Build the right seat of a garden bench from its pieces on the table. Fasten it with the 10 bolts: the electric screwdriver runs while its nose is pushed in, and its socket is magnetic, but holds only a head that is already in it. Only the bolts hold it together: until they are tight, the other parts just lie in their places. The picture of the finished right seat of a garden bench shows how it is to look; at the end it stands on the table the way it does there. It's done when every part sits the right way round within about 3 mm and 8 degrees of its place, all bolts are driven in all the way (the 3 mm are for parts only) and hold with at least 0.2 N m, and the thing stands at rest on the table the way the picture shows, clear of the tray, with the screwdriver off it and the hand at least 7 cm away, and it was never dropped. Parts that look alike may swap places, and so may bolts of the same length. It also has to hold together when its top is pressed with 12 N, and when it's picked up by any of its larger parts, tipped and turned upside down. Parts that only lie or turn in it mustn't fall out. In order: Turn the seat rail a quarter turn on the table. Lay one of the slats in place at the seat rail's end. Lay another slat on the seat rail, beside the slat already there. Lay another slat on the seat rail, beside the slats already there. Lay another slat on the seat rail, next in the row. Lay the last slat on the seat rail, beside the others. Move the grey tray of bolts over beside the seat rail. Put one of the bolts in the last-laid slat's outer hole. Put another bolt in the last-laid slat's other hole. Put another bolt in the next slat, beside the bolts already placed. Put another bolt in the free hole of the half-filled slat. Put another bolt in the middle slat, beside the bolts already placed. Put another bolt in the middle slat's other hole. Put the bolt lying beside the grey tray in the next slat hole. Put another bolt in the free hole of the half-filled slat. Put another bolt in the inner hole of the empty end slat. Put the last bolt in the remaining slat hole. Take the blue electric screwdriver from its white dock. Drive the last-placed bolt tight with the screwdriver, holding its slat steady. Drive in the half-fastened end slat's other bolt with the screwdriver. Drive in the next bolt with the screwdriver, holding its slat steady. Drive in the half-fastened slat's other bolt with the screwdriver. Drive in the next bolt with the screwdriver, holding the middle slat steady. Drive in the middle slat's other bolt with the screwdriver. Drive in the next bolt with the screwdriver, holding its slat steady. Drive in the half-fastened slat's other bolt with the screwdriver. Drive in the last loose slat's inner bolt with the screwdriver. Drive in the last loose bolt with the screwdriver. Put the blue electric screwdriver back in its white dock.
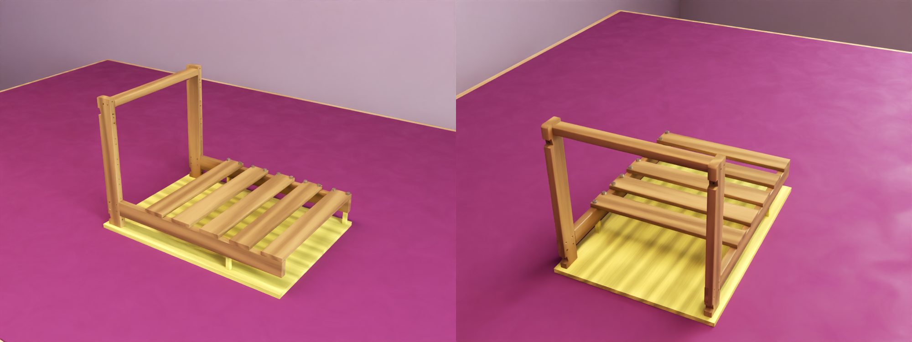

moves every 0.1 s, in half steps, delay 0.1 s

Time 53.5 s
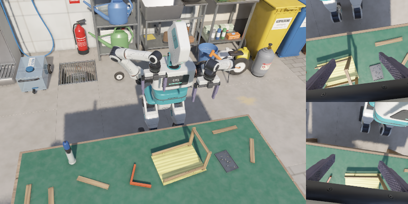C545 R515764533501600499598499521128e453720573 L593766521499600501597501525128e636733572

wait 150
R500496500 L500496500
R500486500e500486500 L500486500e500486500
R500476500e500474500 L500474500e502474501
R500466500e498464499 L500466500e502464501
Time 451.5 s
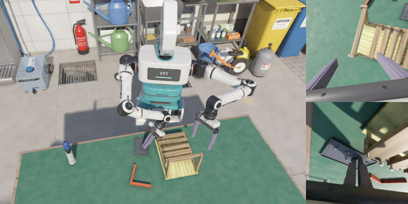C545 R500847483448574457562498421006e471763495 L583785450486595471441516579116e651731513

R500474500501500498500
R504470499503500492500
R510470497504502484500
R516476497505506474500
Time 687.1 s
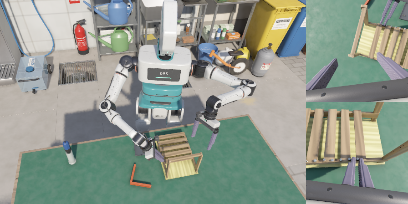C545 R530838453556583501501501400019e442775507 L583785450486595471441516579116e651731513

hold
hold
hold
hold
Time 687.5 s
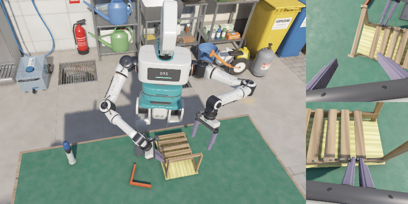C545 R530838453556583502501501400011e442775507 L583785450486595471441516579116e651731513

hold
hold
R502498501
R502494501
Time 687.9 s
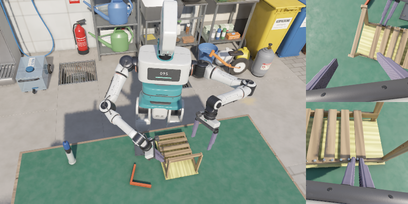C545 R530838453556583502501501400011e442775507 L583785450486595471441516579116e651731513

R499488502
R497478503497498501500
R492468504490494503500
R486464508483486506500
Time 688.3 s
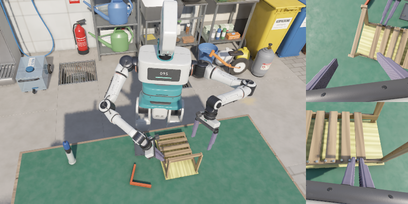C545 R530835453556583501502500400011e441774506 L583785450486595471441516579116e651731513

R482464515476478513500
R476464519468468518500
R470468523462462522500
R466474524461458524500
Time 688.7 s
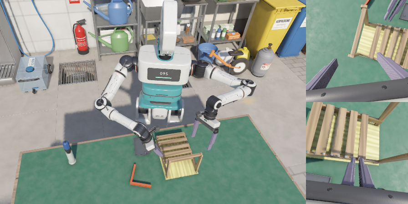C545 R526826456548587493519482404011e435769506 L583785450486595471441516579116e651731513

R464484523463456527500
R464496523463454531500
R464504523464454534500
R463510525468454535500
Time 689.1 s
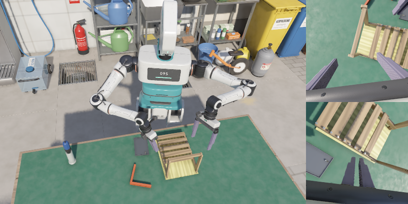C545 R518822461534592480555463425011e429763507 L583785450486595471441516579116e651731513

R463518525472454537500
R465528526474456537500
R465534526475456540500
R467540526479456541500
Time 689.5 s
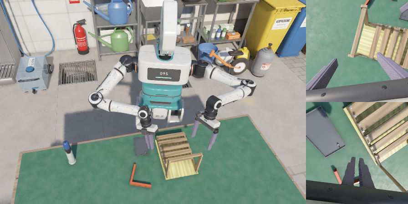C545 R511825466517593466586469459011e427760507 L583785450486595471441516579116e651731513

R471544521482462538500
R475546516486470531500
R483544513492478523500
R490540509497488514500
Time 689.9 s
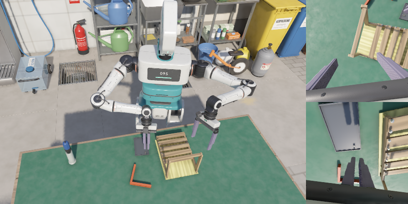C545 R505834471503590456599492490011e429761506 L583785450486595471441516579116e651731513

R495532507499494508500
R499520504499498502500
R499510502
hold
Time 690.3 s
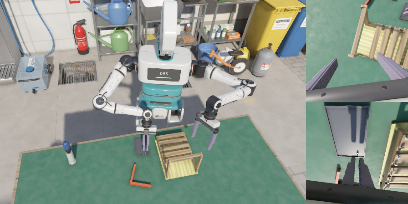C545 R504841473500589454600499497011e431764506 L583785450486595471441516579116e651731513

hold
hold
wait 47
R501502498497500501500
R501506498494500500500
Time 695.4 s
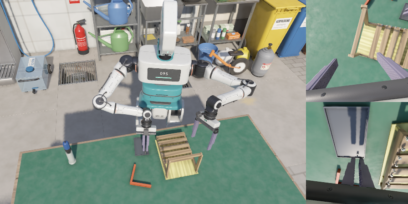C545 R504842473500589454600499496011e431764506 L583785450486595471441516579116e651731513

R499514497489500500500
R497518497487500502500
R499518496487500500500
R499516497490500498500
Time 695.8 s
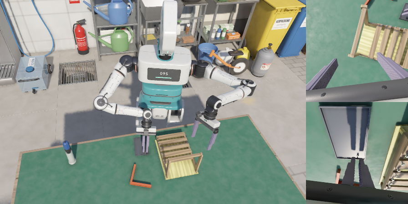C545 R504845472499585447600499497011e432767507 L583785450486595471441516579116e651731513

R499514497494500500500
R501510498
R503506499
hold
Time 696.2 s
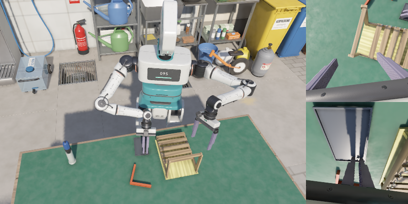C545 R504848472499582443600498497011e432769508 L583785450486595471441516579116e651731513

R500502500
R500502500500500500489
hold
hold
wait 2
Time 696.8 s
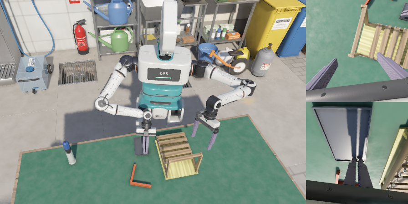C545 R504848472499582443600498497006e433769508 L583785450486595471441516579116e651731513

R500498500
R500492500
R501480498501502498500
R501468498
R506464494506506489500
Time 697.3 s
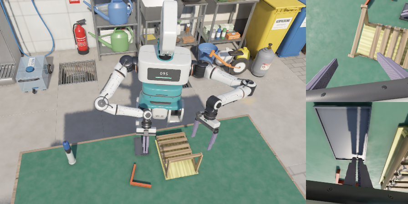C545 R504846472500583444600498496006e432769508 L583785450486595471441516579116e651731513

R515464488509512480500
R522468480515520469500
R529472474521526459500
R534476472526528452500
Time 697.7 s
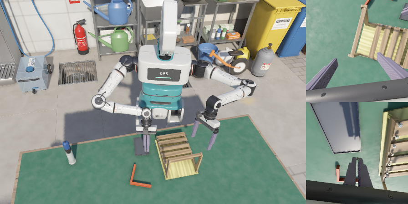C545 R507838469507586450598484486006e429765508 L583785450486595471441516579116e651731513

R536478471530530451500
R538480471534532455500
R541480470537532456500
R539482469540532459500
